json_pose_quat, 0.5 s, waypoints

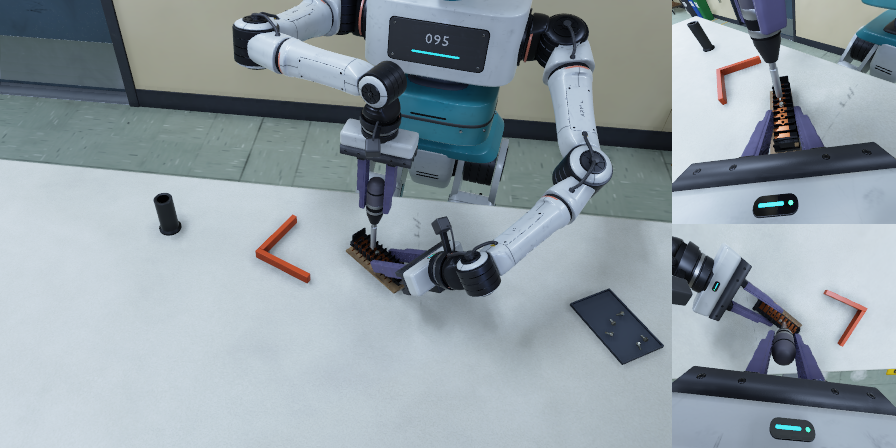R 464 -31 165, 0 0 -100, -2 -100 0, 35. L 480 3 29, -43 -70 -57, -85 52 0, 38. Base. Camera 1307 172 961, -67 -23 -70, -32 95 0
{"right": {"position": [0.464, -0.031, 0.165], "rotation": [0.000, -1.000, 0.010, 0.001], "gripper": 0.035}, "left": {"position": [0.480, 0.003, 0.029], "rotation": [0.404, 0.433, -0.774, 0.225], "gripper": 0.038}, "base": [0.000, 0.000, 0.000]}

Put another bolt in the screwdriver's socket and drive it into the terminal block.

{"right": {"position": [0.464, -0.031, 0.162], "rotation": [0.001, -1.000, 0.010, 0.002], "gripper": 0.026}, "left": {"position": [0.480, 0.002, 0.029], "rotation": [0.404, 0.434, -0.773, 0.224], "gripper": 0.028}}
